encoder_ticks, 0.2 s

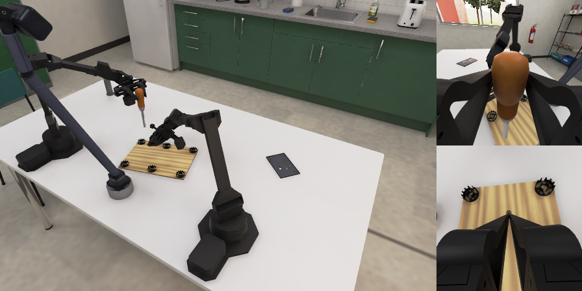R joints 59 28 91 50 46 100, 239 45 824, -28 61 -74, 94 32 -9, 2. L joints 31 1 114 88 73 67, 290 103 1030, -28 -95 -15, -96 28 1, 37. Camera -491 -757 1633, 68 40 -62, 52 -86 0
2718,2372,3084,2619,2570,3191,2,2403,2057,3347,3050,2879,2811,37

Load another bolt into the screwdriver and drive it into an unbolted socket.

2694,2347,3138,2762,2582,3060,0,2441,2057,3261,3035,2851,2899,32
